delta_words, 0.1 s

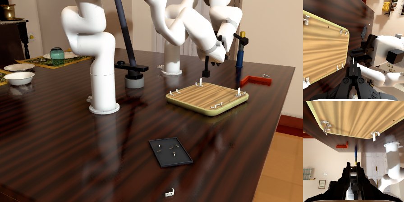R 271 267 1183, 39 57 72, -88 0 48, 14. L 291 243 1236, -40 56 -72, -28 -83 -48, 0. Camera 454, 0 35 93, 100 0 0

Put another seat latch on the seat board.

R right 0 cw 1 open 18 L right 0 tipaway 0 close 1
